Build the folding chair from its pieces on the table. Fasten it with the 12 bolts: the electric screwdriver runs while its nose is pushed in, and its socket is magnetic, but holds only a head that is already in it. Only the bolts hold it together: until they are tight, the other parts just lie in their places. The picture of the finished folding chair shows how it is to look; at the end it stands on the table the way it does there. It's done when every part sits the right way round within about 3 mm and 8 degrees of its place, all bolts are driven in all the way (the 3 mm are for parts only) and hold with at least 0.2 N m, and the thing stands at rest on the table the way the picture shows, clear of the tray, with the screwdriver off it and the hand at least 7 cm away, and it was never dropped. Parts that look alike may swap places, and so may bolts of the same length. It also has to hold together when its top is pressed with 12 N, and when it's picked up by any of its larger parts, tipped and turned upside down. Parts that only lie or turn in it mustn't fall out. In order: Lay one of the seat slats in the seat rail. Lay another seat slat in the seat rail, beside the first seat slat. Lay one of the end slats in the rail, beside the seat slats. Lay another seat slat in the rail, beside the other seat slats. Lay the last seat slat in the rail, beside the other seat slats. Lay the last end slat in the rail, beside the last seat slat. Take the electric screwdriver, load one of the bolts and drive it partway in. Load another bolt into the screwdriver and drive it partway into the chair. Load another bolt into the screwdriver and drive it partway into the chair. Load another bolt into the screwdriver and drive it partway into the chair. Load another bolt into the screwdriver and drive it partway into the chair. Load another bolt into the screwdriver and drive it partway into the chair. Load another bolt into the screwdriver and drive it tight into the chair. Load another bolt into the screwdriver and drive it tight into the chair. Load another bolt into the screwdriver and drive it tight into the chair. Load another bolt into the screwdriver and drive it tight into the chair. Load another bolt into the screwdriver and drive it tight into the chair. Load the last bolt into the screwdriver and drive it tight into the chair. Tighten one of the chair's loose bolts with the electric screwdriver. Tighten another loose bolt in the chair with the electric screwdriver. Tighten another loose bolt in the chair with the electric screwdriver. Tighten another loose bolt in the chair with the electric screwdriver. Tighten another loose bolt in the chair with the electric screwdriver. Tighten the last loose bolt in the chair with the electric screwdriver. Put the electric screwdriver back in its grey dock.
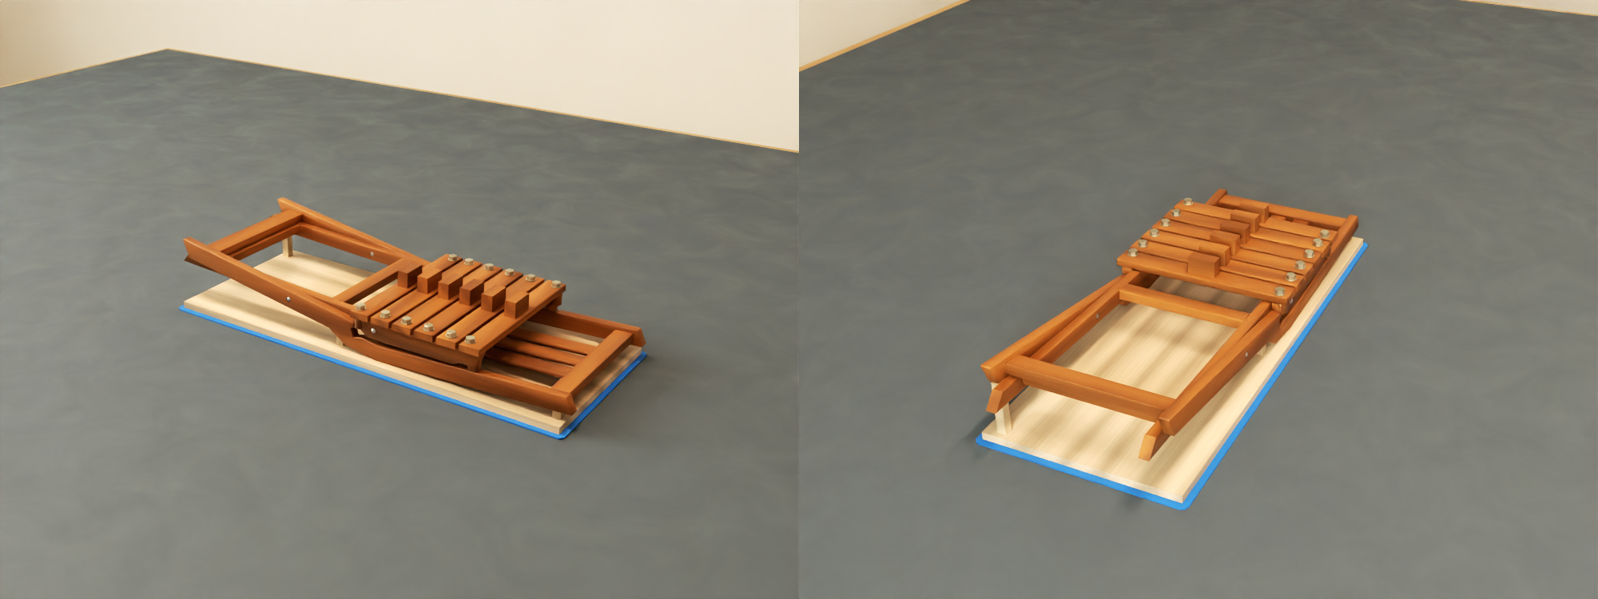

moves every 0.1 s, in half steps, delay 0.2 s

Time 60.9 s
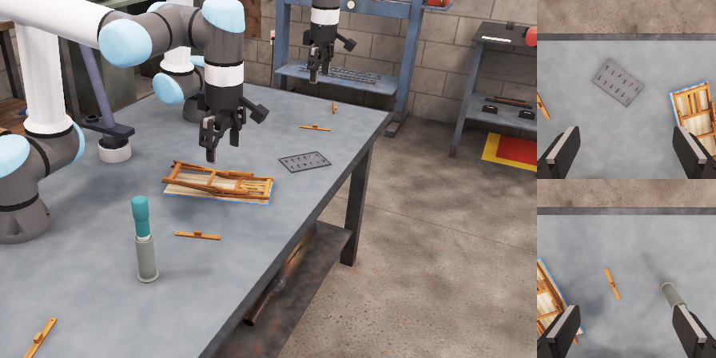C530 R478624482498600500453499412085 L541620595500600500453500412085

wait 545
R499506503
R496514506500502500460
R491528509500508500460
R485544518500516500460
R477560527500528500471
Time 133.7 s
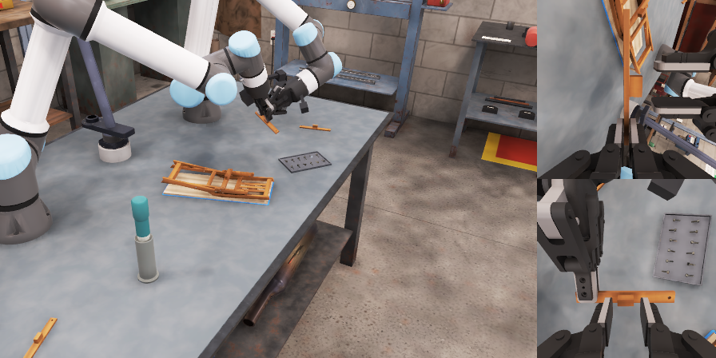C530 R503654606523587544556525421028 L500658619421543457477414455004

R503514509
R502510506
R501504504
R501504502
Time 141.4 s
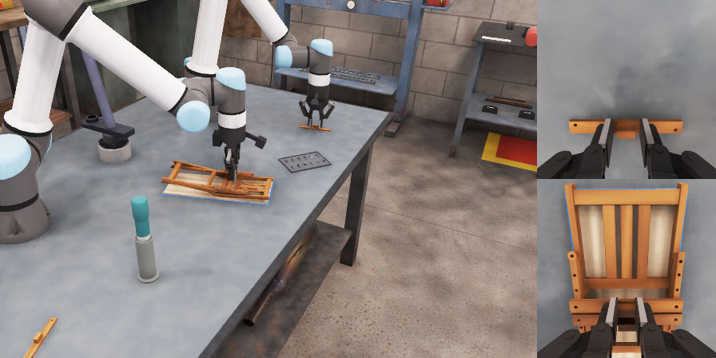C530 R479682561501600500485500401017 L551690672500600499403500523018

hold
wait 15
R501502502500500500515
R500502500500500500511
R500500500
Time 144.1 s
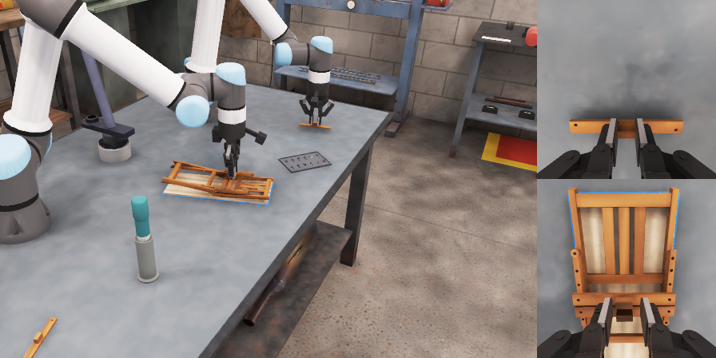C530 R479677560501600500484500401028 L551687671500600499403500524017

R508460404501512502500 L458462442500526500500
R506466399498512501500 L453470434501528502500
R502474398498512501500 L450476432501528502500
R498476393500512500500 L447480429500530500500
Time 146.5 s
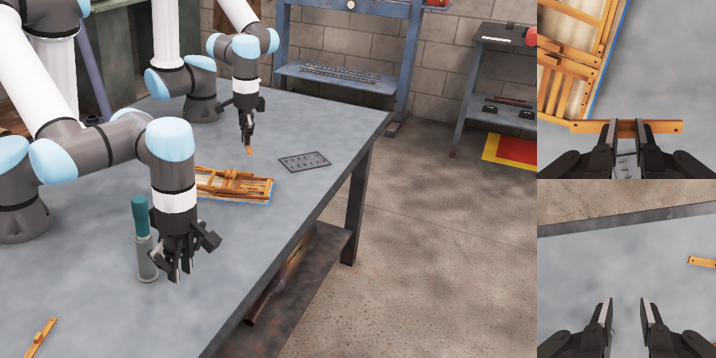C530 R458663430500600501441500419028 L487667586500600501480499598017

R446534415498510501500 L451512434498530501500
R448540420498510501500 L457520441498528501500
R449544429498510501500 L465530453500522500500
R455544441498510501500 L476538466500516500500
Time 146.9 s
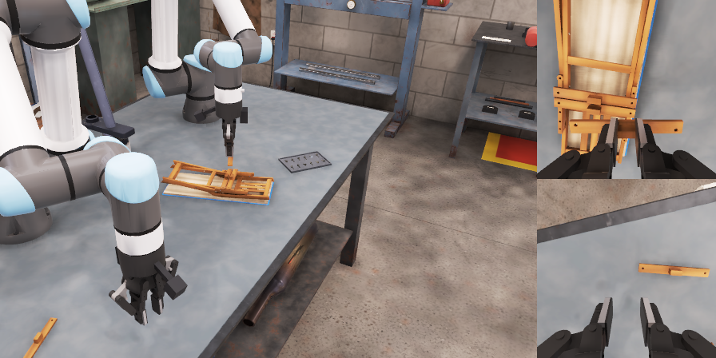C530 R447670410500600501435501424028 L475669571500600501502499600017

R470546461498506501500 L488540483498508501500
R485544480498504501500 L497534492
R496532493 L501524497
R499518498 L503514501
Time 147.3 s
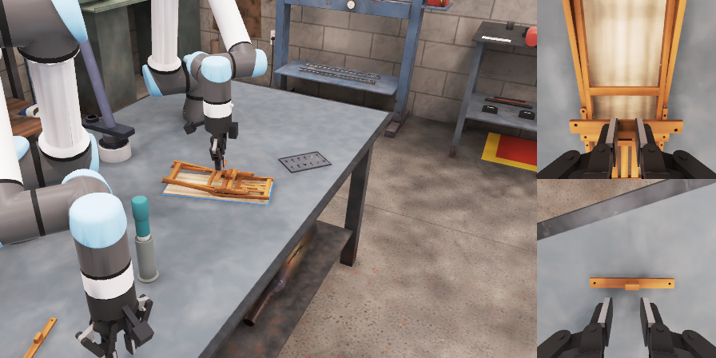C530 R437680397500600501430501429028 L469676563500600501514499599017

R501510502 L501506502
hold
L500500500500502500500
hold
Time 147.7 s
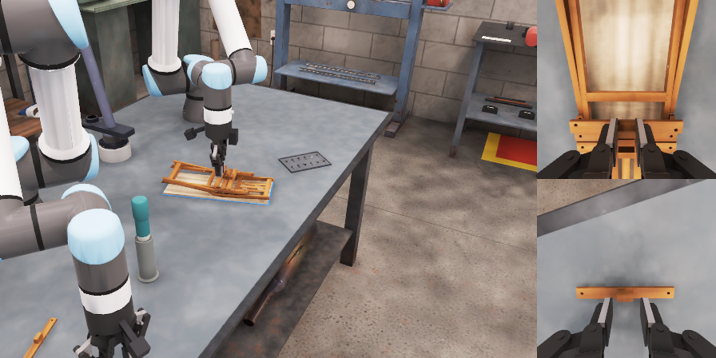C530 R437685396500600500429500430028 L470680563500600500514500599017

hold
hold
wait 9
R501504497 L500502500
R501510497 L500504500
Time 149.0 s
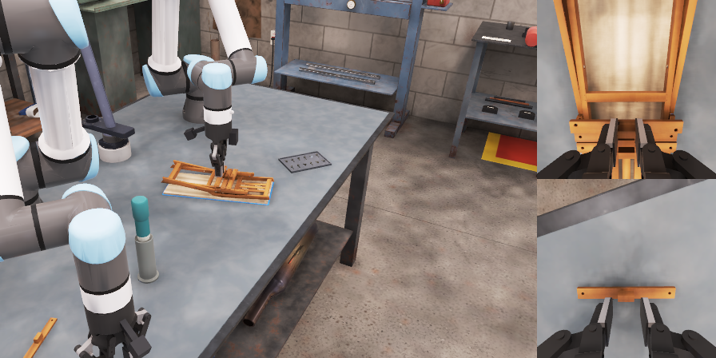C530 R437685397500600500429500429028 L470680563500600500515500599017

R502516499 L502506499
R502518499 L502508499
R502518499 L500508500
R502516499 L500506500
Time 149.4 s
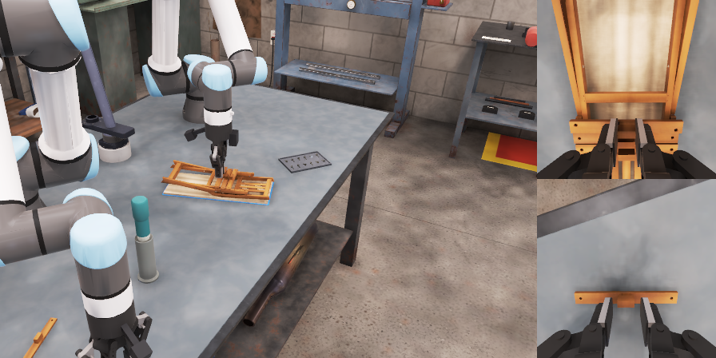C530 R437687396500600500429500430028 L470681563500600500515500599017

R500510500
R500504500
R500502500
R500500500500500500472
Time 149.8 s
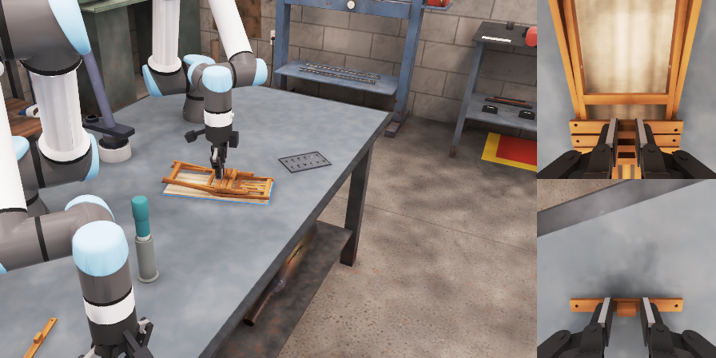C530 R437690396500600500429500429028 L470682563500600500515500599017

R500500500
hold
hold
hold
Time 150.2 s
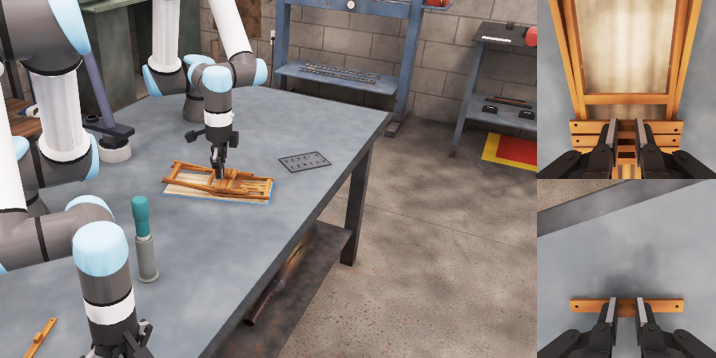C530 R437690396500600500429500430017 L470682563500600500515500599017

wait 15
L500502500500500500515
L500502500500500500511
hold
hold
R500496500 L500498500
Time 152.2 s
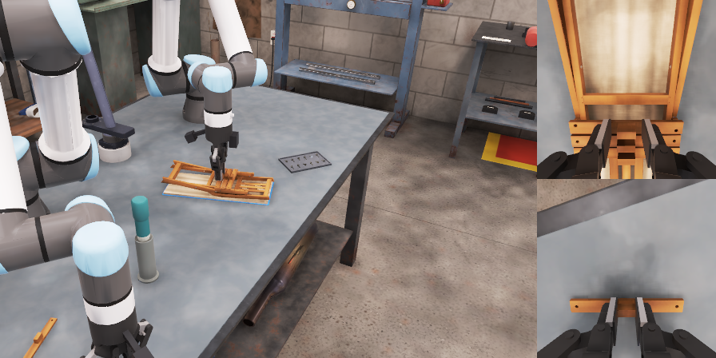C530 R437690396500600500429500430017 L470682563500600500515500599027

R500488500 L500492500
R503474503 L500482500
R510458511500498500500 L503470501500498500500
R520446523500496500500 L504458507500494500500
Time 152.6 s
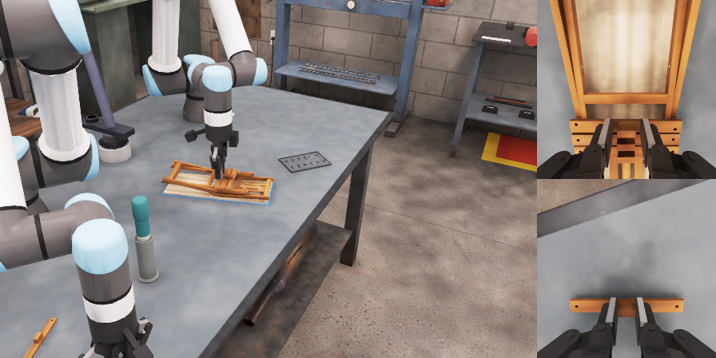C530 R437689396500600500429500430017 L470681563500600500515500599028

R538440544500492500500 L509450520500488500500
R551444565500490500500 L516448535500480500500
R555454576501488502500 L527454550501472502500
R557462582502488499500 L534458563501468502500
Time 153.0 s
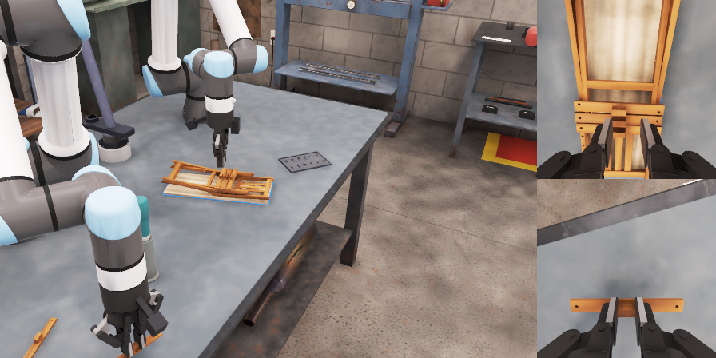C530 R444677404500600499432500426017 L471672566501600499508500600028

R555468583502488499500 L535466568502468499500
R553470588502490499500 L536472570502468499500
R553470594500490500500 L537476574503468501500
R550474599502490499500 L538478576503468501500
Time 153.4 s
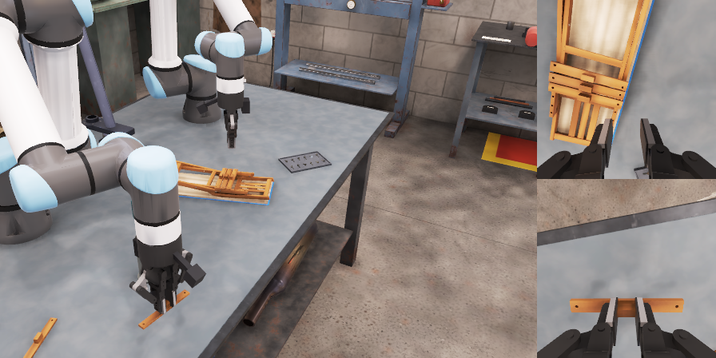C530 R456669422500600500439499421017 L478663579500600499485501599028

R546480601502490499500 L540482575502468499500
R542484600502490499500 L540488575502468499500
R540484601502488499500 L539490578502466499500
R539484599502488499500 L538492576502466499500
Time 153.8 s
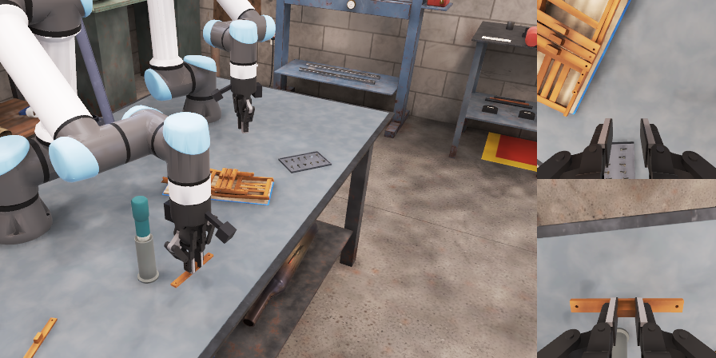C530 R466663443500600500445499416017 L487659596500600499461501592028

R537486599502490499500 L537498574503466501500
R534486601500490500500 L535506568503468501500
R532490603500490500500 L530516558502470499500
R531494606502490499500 L523526545502476499500
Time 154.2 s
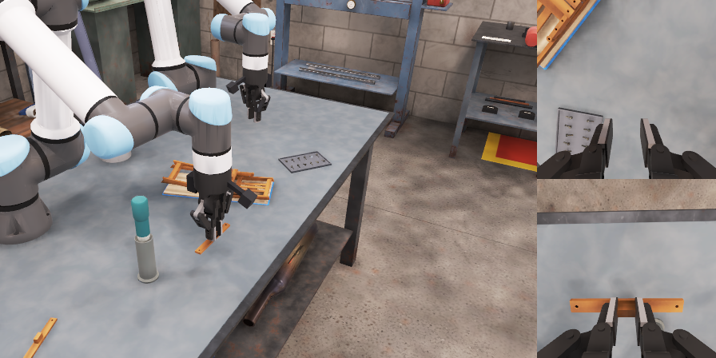C530 R475660465500600500452500412017 L495658612499600499439500579028

R529498606502490499500 L514532529502484499500
R525498606502490499500 L507530515502492499500
R521500607502490499500 L504522505
R517500606502490499500 L501512502
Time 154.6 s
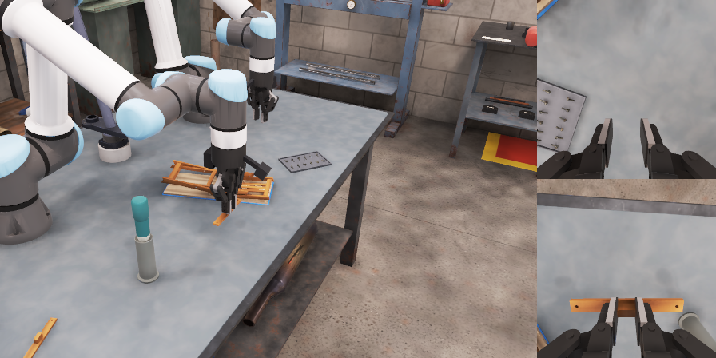C530 R481659488499600499459499409017 L499663620499600500428499569028

R515502607502490499500
R513504609502490499500
R511510608502488499500 L500500500500498500500
R508514607502488499500
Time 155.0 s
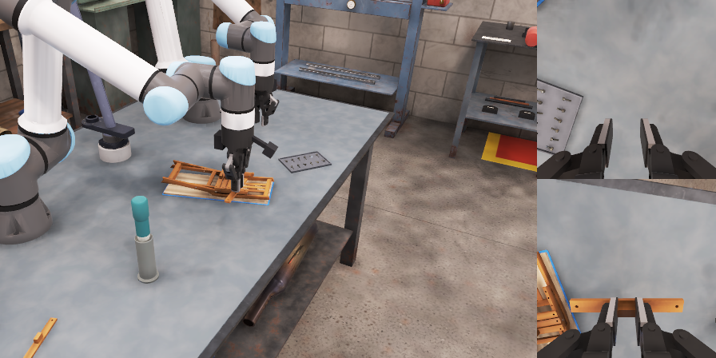C530 R485659512499600499466499406017 L499665621499600500427499569028

R504518606502490499500
R499520606502490499500
R497526604502488499500
R494534597502488499500
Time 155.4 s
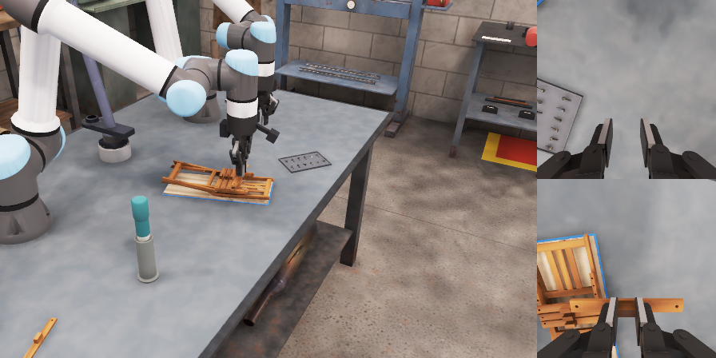C530 R486662536500600500474500403017 L499665621499600500427499568028

R492542589501488497500
R489546573501490497500
R492548545
R494548521502498499500
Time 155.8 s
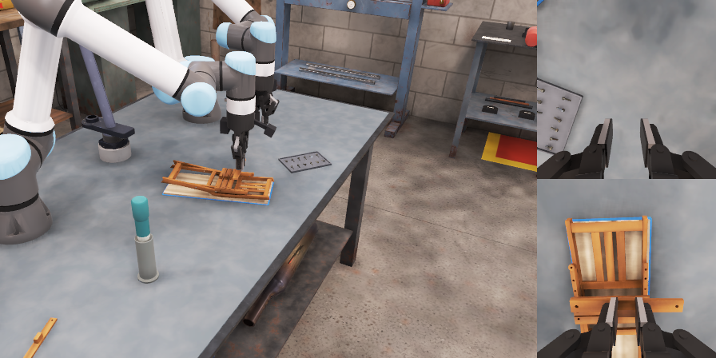C530 R485670556500600500483500401017 L499665621499600500427499568028

R498536507
R500520500500500500500
R499508498
hold
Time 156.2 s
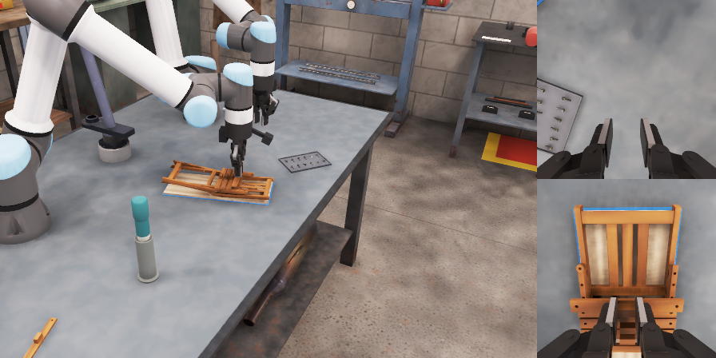C530 R484679561500600500485500401017 L499665621499600500427499568028

hold
R502500499
hold
hold
hold
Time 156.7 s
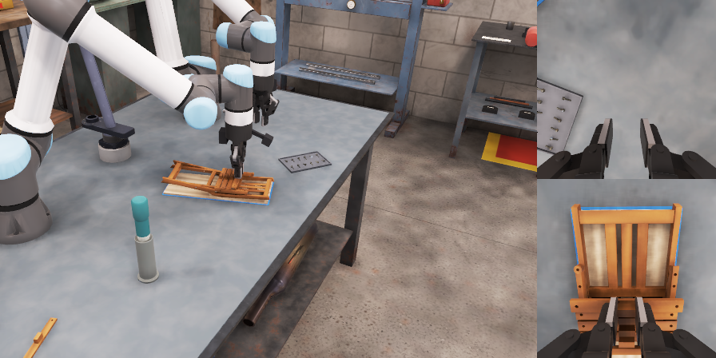C530 R484680561500600500485500401017 L499665621499600500427499568028

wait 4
R500504500
R498506501
R498508501
R500508500
R500508500
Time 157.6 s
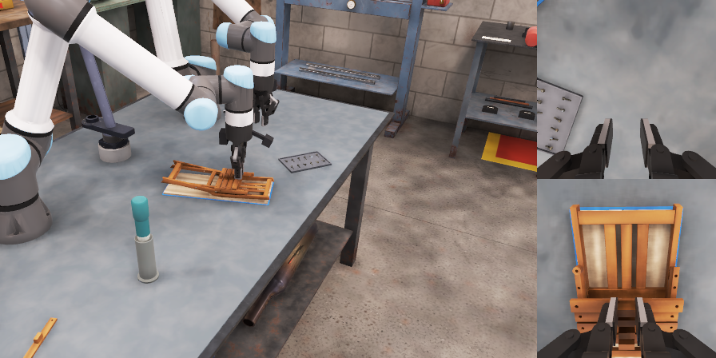C530 R484680561500600500485500401017 L499665621499600500427499568028

R500506500
hold
hold
hold
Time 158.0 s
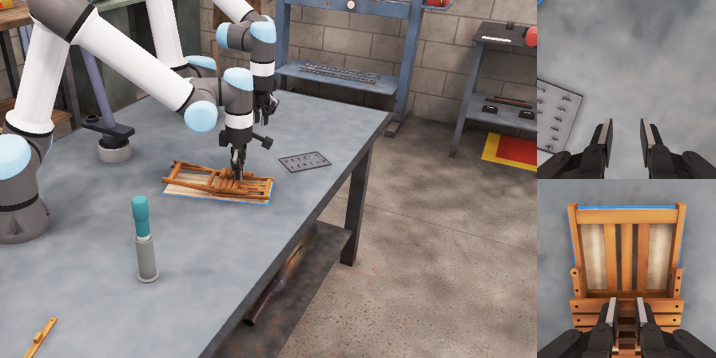C530 R484682561500600500485500401017 L499665621499600500427499568028

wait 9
R500500500500500500514
R500500500500500500511
hold
hold
